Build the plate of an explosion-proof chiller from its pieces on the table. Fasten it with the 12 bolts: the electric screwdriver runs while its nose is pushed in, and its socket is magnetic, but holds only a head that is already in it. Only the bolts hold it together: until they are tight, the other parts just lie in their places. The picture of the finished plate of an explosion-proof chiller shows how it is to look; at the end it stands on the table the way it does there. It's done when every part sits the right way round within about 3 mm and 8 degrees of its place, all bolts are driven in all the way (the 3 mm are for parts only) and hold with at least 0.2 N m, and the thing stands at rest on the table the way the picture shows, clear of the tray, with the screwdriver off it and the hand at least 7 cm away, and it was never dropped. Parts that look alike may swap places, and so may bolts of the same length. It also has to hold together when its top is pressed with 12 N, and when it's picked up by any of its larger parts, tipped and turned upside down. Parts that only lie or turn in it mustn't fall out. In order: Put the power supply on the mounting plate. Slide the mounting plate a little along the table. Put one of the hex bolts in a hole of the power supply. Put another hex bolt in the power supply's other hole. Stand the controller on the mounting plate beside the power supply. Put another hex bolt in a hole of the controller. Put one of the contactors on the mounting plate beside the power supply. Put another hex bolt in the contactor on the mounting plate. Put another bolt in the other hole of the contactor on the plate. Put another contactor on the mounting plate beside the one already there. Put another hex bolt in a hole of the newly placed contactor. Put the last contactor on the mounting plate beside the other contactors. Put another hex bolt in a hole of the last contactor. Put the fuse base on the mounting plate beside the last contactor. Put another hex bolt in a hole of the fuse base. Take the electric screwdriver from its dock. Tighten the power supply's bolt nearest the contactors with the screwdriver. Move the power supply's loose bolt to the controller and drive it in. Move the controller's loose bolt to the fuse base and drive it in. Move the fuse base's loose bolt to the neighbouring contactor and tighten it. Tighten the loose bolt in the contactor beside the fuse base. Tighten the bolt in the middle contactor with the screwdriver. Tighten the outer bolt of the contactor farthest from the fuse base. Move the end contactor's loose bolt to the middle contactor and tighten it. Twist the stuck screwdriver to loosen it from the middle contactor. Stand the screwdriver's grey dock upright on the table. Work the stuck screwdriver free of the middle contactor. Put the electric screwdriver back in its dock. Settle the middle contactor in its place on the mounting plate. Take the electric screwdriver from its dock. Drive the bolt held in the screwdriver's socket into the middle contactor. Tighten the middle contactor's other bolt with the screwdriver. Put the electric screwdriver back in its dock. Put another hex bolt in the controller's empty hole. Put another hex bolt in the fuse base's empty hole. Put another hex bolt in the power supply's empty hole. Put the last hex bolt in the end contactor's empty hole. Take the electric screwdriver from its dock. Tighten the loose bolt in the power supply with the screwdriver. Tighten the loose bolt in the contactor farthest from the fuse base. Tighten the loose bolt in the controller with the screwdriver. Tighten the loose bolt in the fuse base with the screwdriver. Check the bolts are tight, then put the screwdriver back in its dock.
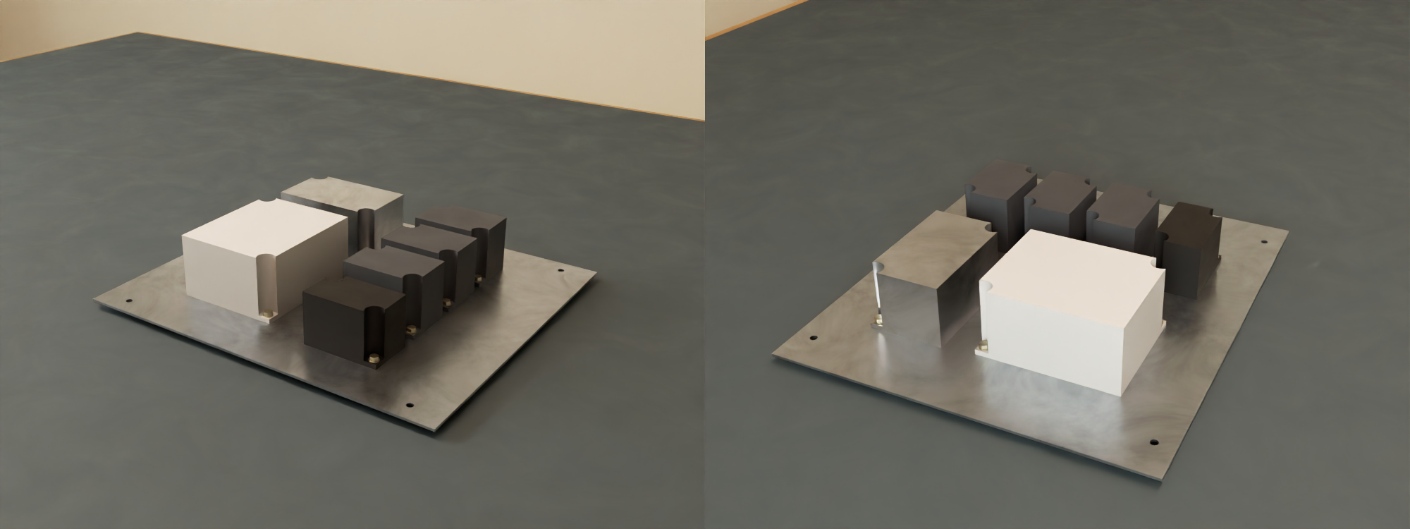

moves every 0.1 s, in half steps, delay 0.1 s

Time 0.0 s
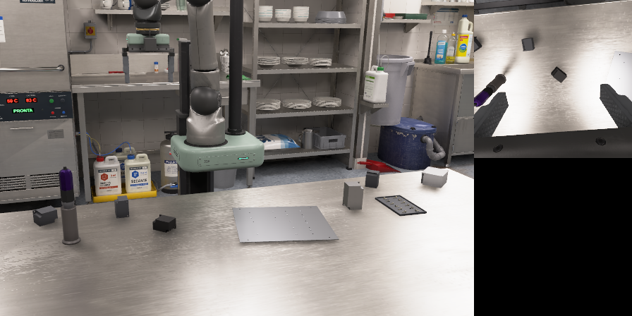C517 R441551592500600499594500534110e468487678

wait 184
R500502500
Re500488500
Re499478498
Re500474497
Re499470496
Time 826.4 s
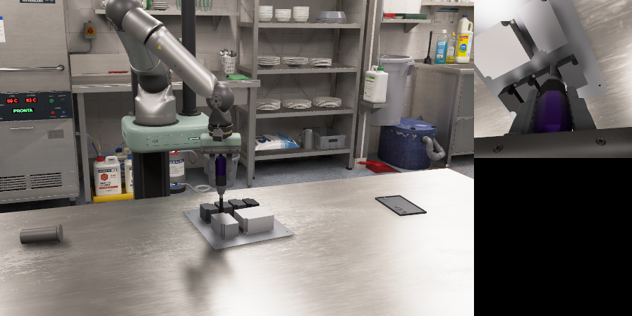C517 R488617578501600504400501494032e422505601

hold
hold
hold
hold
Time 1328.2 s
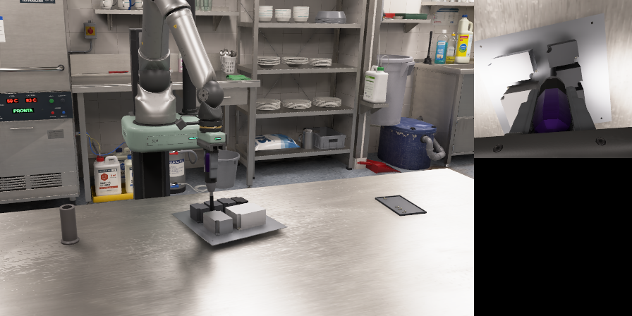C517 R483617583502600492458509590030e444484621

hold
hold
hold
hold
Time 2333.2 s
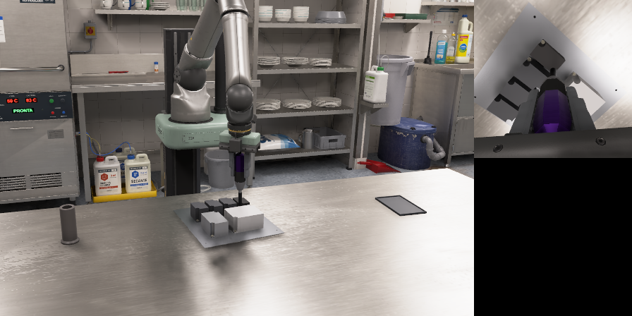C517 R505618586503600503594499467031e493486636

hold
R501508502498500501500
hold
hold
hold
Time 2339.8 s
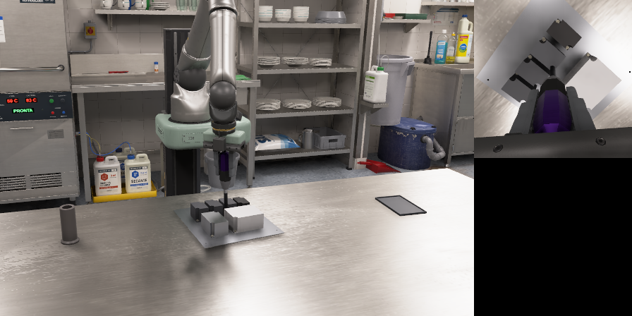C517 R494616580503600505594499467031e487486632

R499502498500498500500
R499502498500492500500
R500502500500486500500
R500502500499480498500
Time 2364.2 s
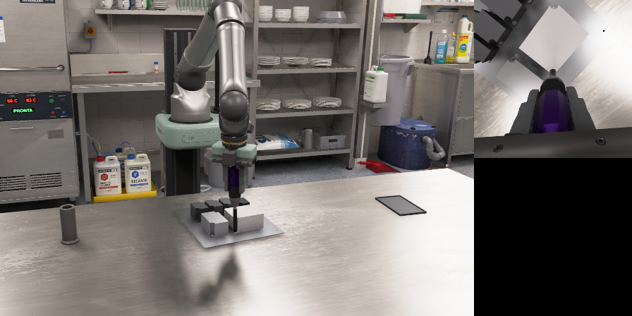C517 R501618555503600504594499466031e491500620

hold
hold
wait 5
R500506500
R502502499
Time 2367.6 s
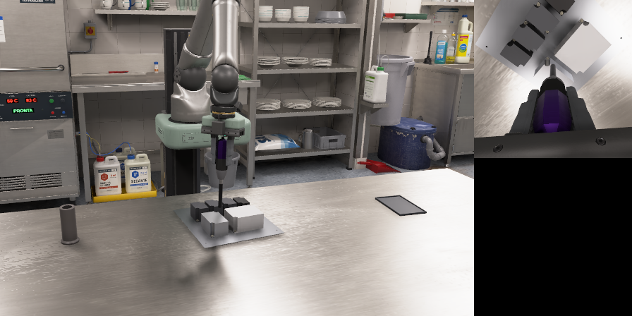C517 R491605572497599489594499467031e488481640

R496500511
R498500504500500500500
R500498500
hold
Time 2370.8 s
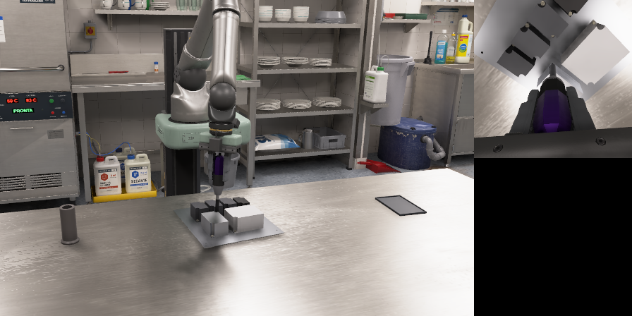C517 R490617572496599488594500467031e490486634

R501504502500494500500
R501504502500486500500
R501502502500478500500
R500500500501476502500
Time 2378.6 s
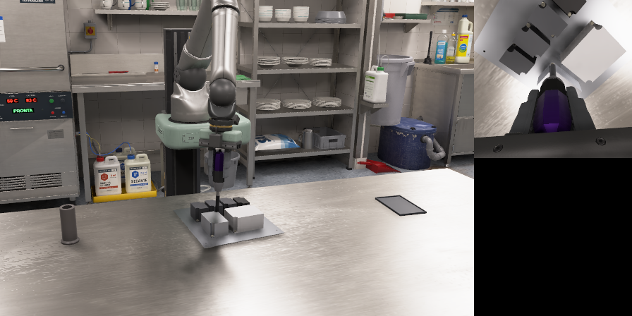C517 R490612573497599488595499467031e488483637

R494454518
R488462529
R475478542
R463490552500502500500
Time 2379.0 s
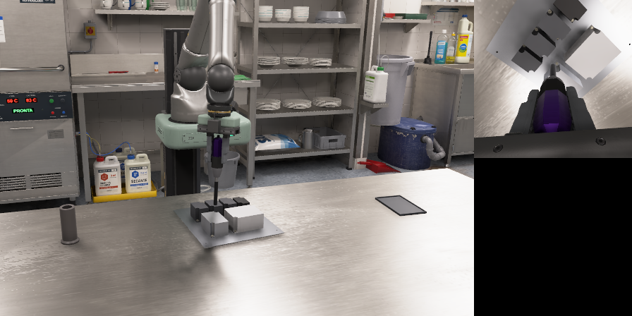C517 R488604578497599488595499467031e486479643

R458498556
R460504555
R472504542
R484502527
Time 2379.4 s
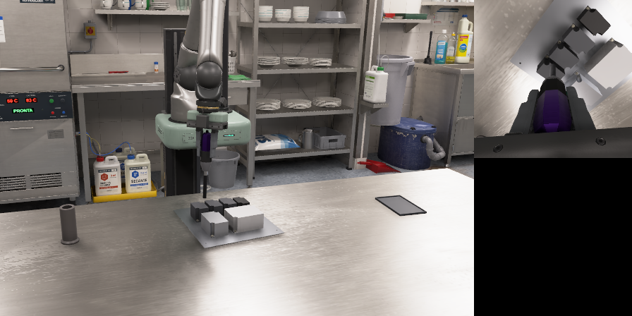C517 R479605590497599488594499467031e480474650

R492500512
hold
hold
hold
hold
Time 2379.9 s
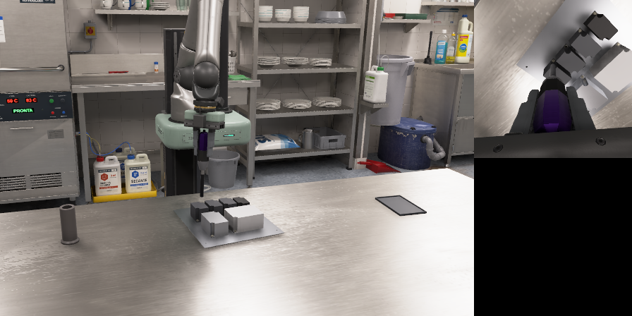C517 R478605592497599488594499467031e479473651

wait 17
R499504498
R497514497503500500500
R498526494504500499500
R498534491
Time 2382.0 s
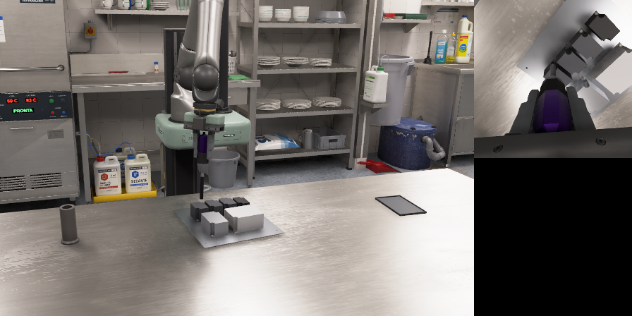C517 R478607592497599490594500467031e479474649

R498536491502500499500
R499532496
R500522497
R500514497
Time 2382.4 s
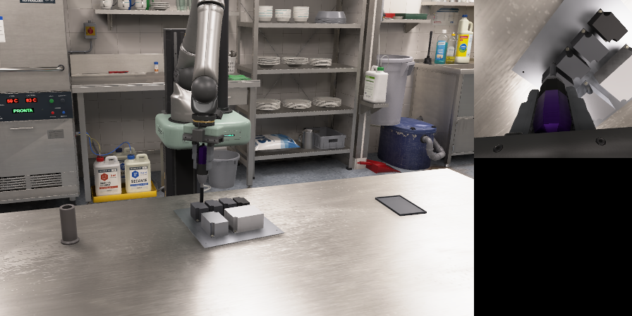C517 R477615590497600491594499467031e480478641

R500508497
R499504498
R500502500500496500500
R501500502500490500500
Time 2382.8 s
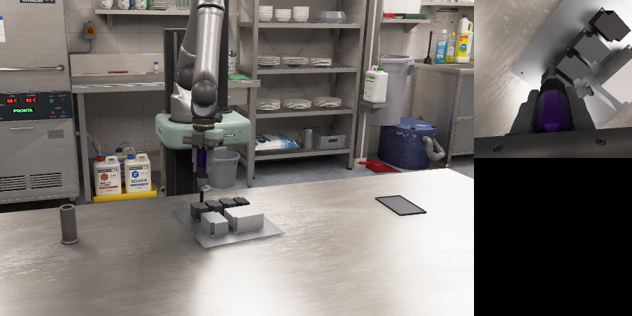C517 R477617590497600491594500467031e480480639

R501502502500484500500
R503502503501476502500
R501502502501474502500
R497502500501474502500
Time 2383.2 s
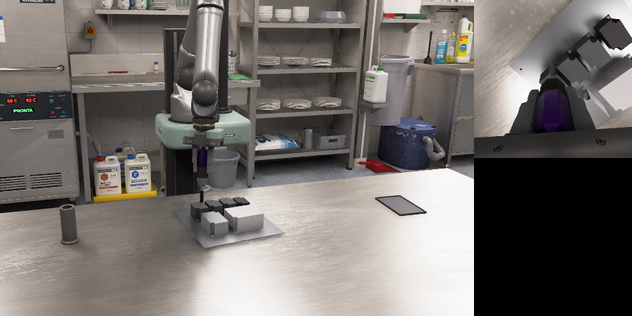C517 R478617590497599490598501481031e479479639

R496502498503474500500
R497502497501472502500
R499502498500472503500
R500502497500474503500
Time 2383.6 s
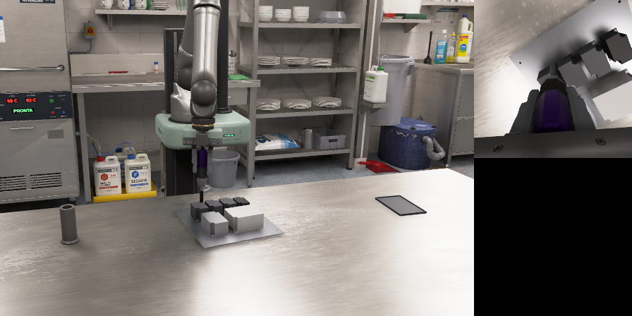C517 R478617590498600491600502502031e477479638

R500502497500474503500
R503502500500472503500
R503502500498472501500
R503502500498474501500
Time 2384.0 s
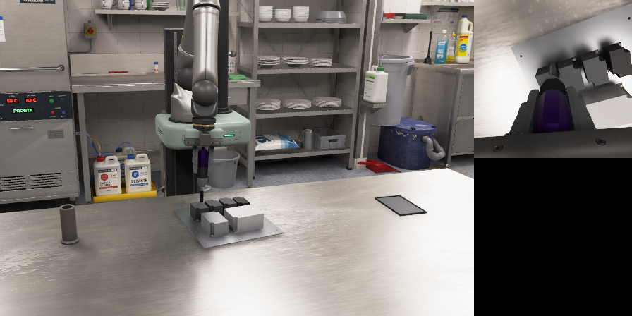C517 R478617591498600491597504522031e476479638

R501502502500474500500
R500502503500472500500
R500502503500474500500
R498502501501478502500
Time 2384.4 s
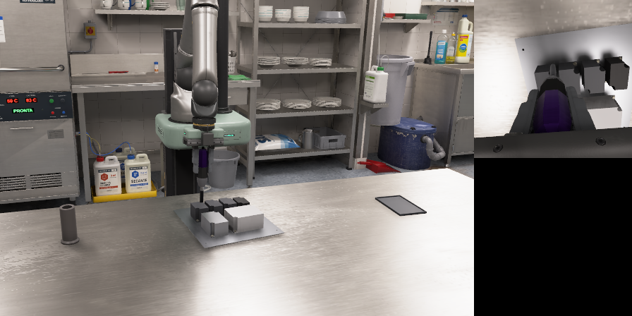C517 R478617592498600491591505542031e474479638

R499502498503484500500
R500504497502492499500
R502504499500496500500
hold
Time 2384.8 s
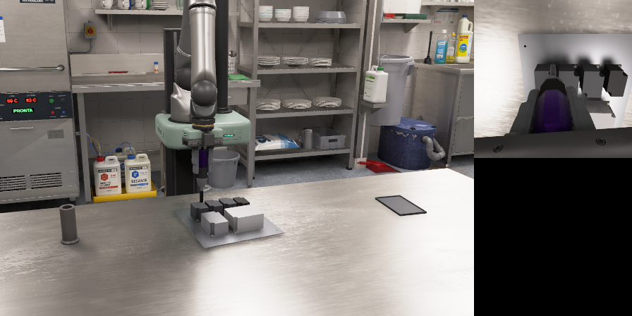C517 R478617591499600491586505550031e472479637

hold
hold
hold
hold
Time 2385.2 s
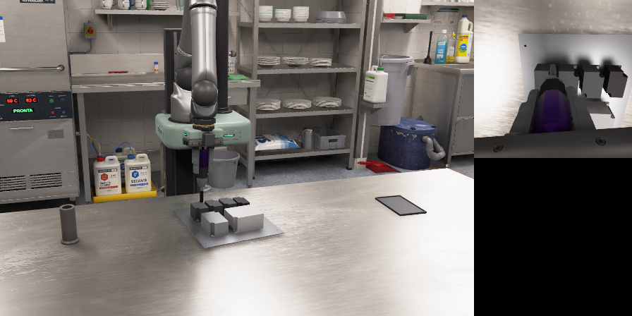C517 R478617592499600491586506551031e472479637

hold
hold
hold
hold
hold
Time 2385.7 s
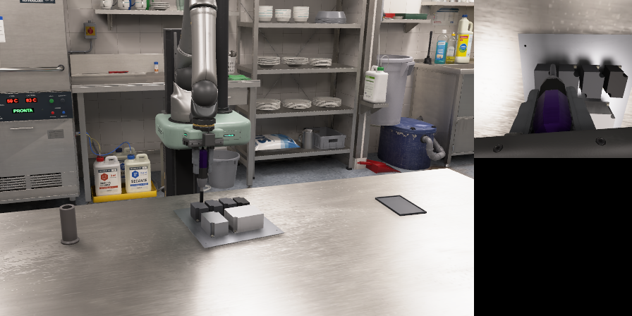C517 R478618591499600491586506551031e473479637

R502500499499512498500
R502498499500526497500
R503496500499540496500
R501494502498550494500
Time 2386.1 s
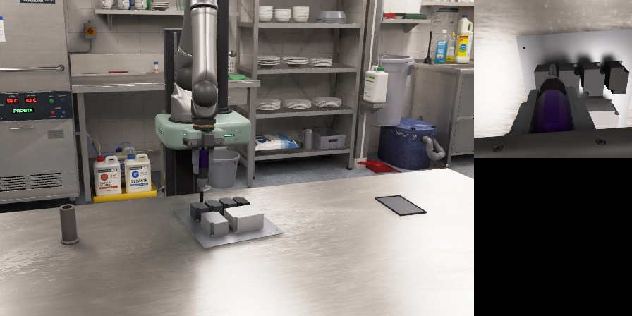C517 R478617591498600492590505542031e473479637

R501494502497540497500
R500496500500520497500
R500498500500512497500
R500498500499510498500
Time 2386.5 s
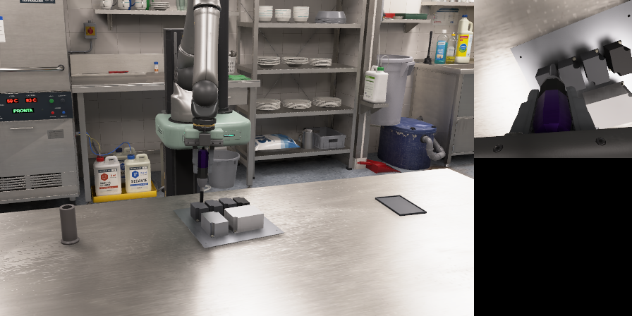C517 R478617591498600491599503516031e476479638

R501500502500514500500
R501500502500520497500
R498500501500522497500
R498498501500522497500
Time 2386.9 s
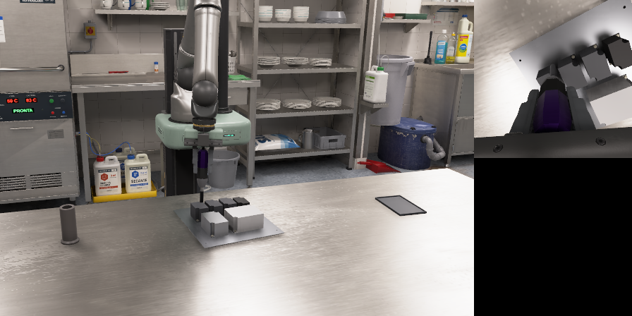C517 R478617590498600491600503504031e477479638

R497498500500522497500
R499498498502522499500
R500500497500524500500
R502500499498524501500
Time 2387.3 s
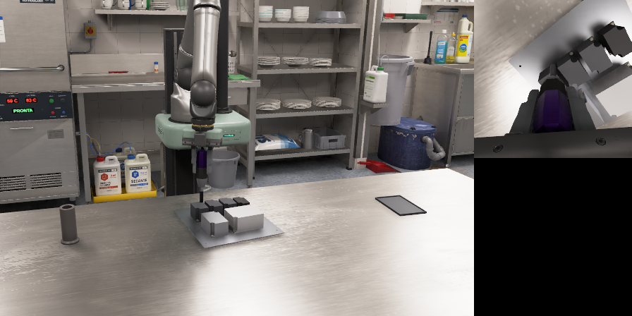C517 R477617590498600491599500485031e478480638

R502500499499522498500
R502498499499522498500
R501498502499522498500
R503498503499522498500
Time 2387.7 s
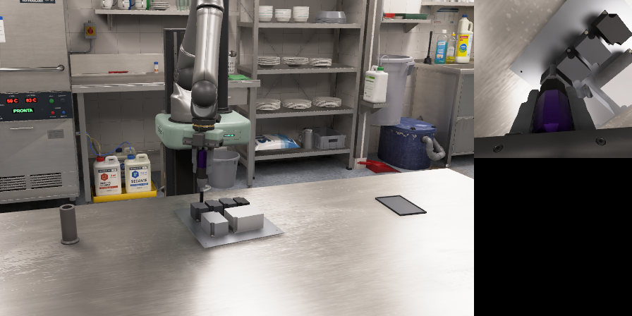C517 R477617590497600492595500469031e480480638

R500498503497522497500
R500498503500522497500
R500498503500522497500e511502504
R500498503502520499500
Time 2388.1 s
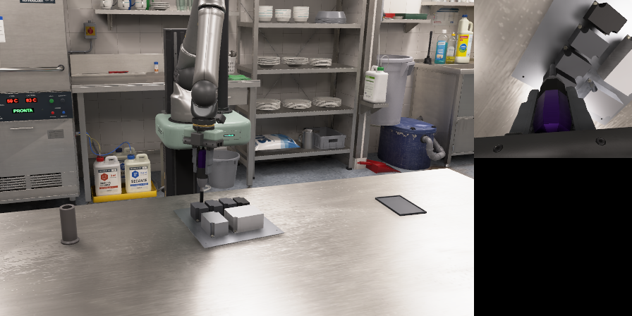C517 R477617590497600490588498453031e481480639

R498498501502514499500
hold
R500500500502502499500
R500500500501502502500
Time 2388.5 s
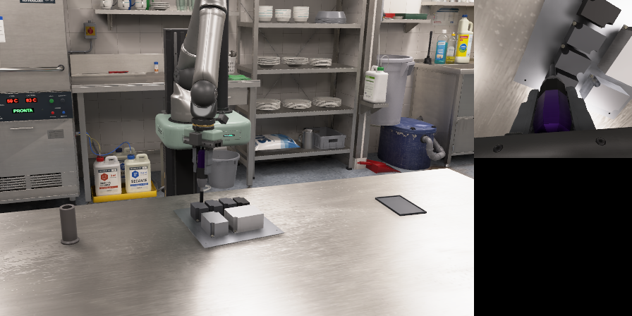C517 R477617590497600490583497444031e482480639

hold
hold
hold
R500500500
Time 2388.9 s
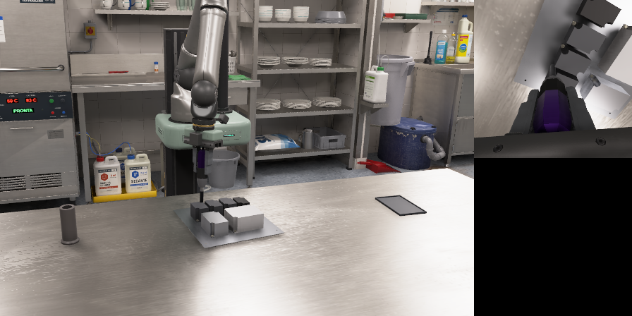C517 R477617589497600491583497444031e483480639

hold
hold
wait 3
R500500500500498500500
R500502500500494500500
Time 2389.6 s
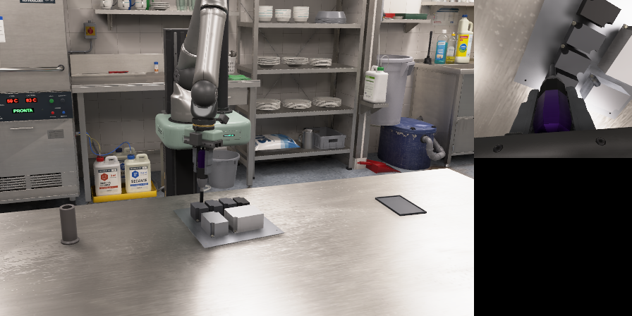C517 R477617589497600491583497444031e483480639

R500502500501490502500
R500504500501488502500
R500506500500486500500
R499506498500486500500
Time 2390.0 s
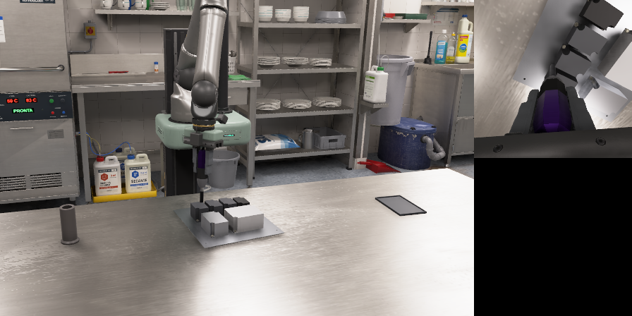C517 R477617589497600491586498449031e483480639

R500504500501488502500
R500504500501492502500
R500506500500496500500
R500506500500496500500
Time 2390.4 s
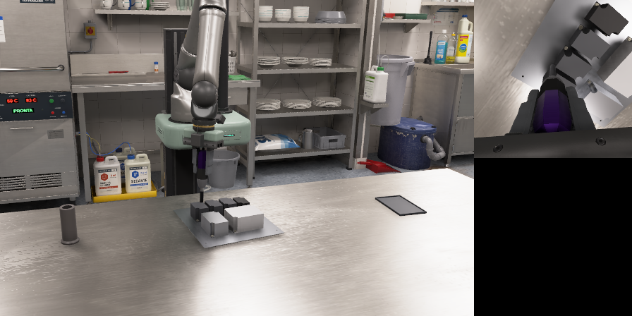C517 R477618589497600491590499457031e482480638

R500506500500494500500
R500506500500494500500
R500506500500494500500
R500508500500494500500
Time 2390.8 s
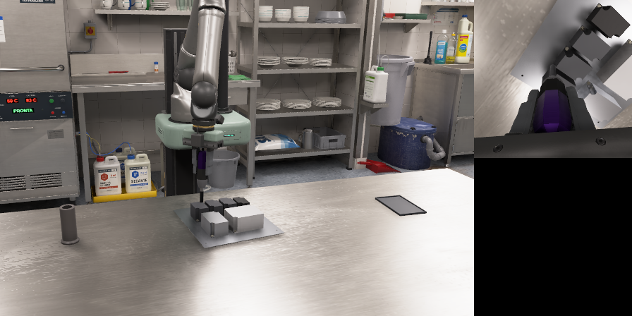C517 R477618590497600491592499461031e481480638

R500508500500494500500
R500506500500494500500
R500508500500494500500
R499508498
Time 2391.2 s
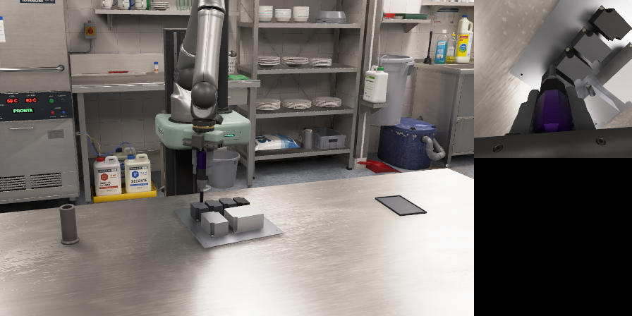C517 R477618590497600491594499465031e481480638

R499508498500498500500
hold
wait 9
R500504500
R500500500
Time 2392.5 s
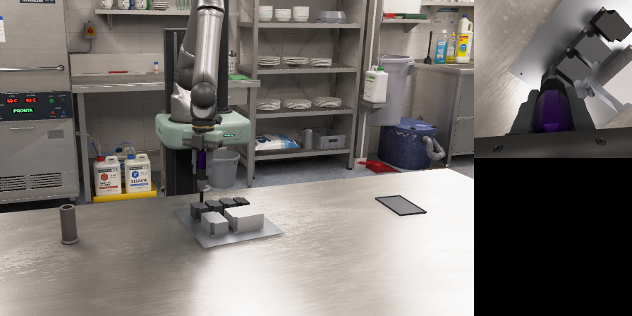C517 R477618590498600491594499467031e480480637

R500494500
R500490500
R500492500
R500490500
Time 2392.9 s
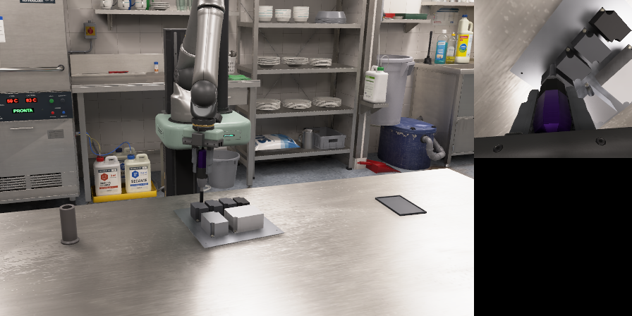C517 R477617590498600491594499467031e480479639

hold
R500496500
hold
hold
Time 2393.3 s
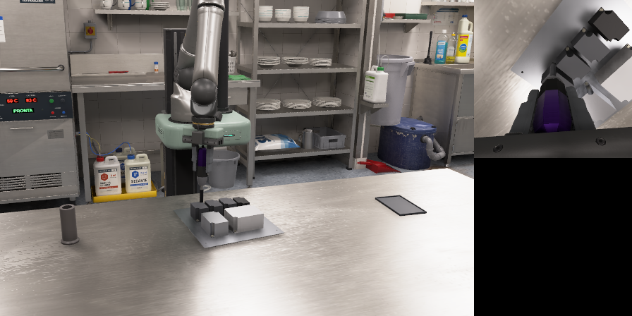C517 R477616590498600491594499467031e480479640

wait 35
R501498502
R501490502
R500480503
R501468504
R504456505
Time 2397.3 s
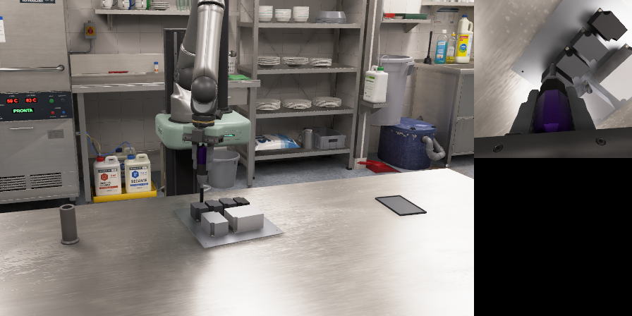C517 R477614590498600491594499467031e480478642

R505452496503500500500
R504456481
R508470457504500499500
R511484438506500498500
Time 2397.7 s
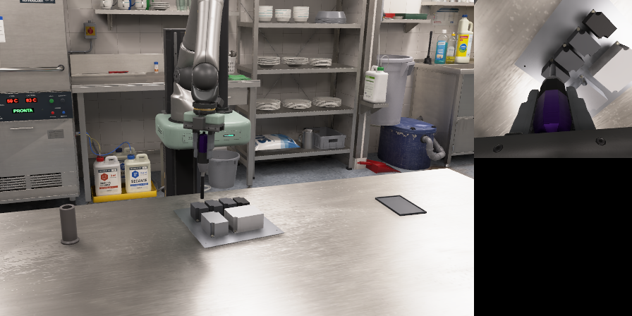C517 R478604589497600492594500467031e479474648

R509494421507500496500
R510496413509500495500
R509496409509500495500
R509498406507500496500
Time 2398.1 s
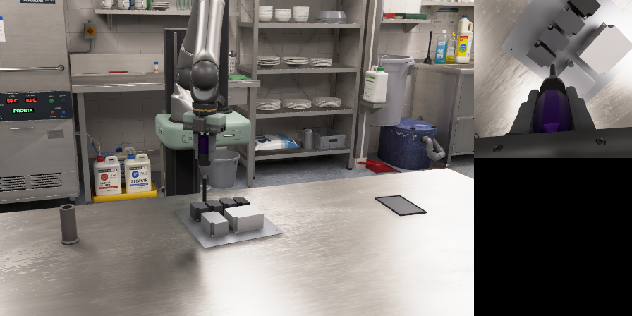C517 R480602572500600498594500467031e481480638

R509500406507500496500
R509500409507500496500
R505500420507500496500
R506500432507500496500
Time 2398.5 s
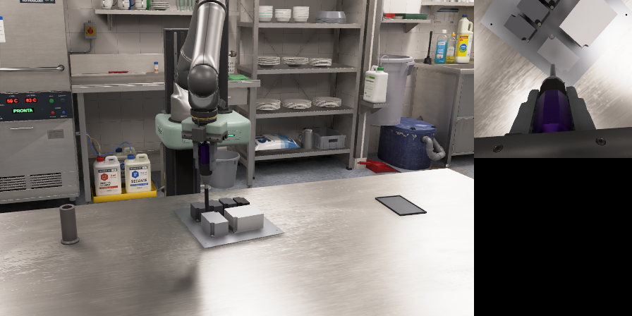C517 R482602551503600505594499466031e482493623

R504498452
R502498472502498499500
R500498487
R500500494500500500500
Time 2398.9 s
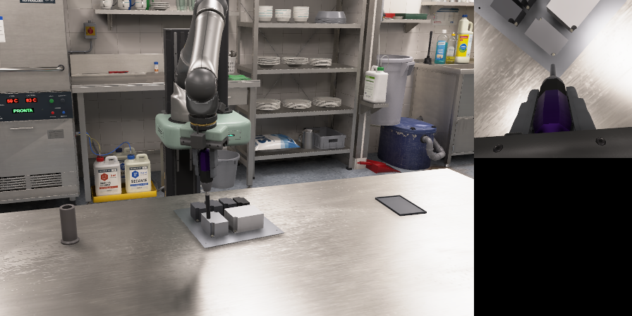C517 R483603540504599510594499467031e480502614

hold
hold
hold
hold
hold
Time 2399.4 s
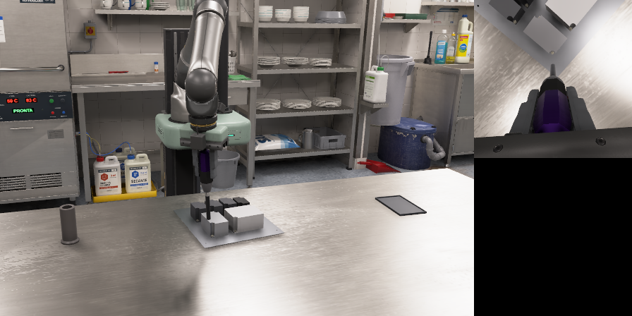C517 R483603539504599509594499467031e481502614

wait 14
R501502504
R502508509
R507520515498500501500
R508532519
R507536520497500500500
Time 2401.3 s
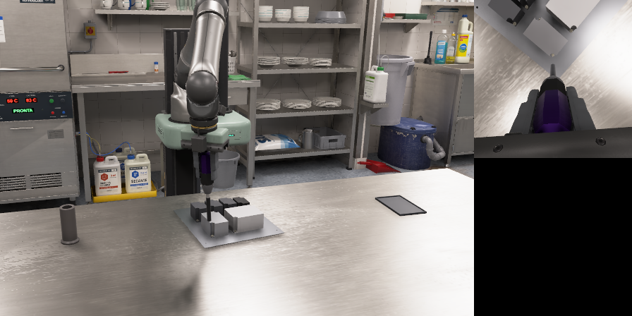C517 R484605541504600509594499467031e481502615

R506538516
R505532509
R504526505
R500518503
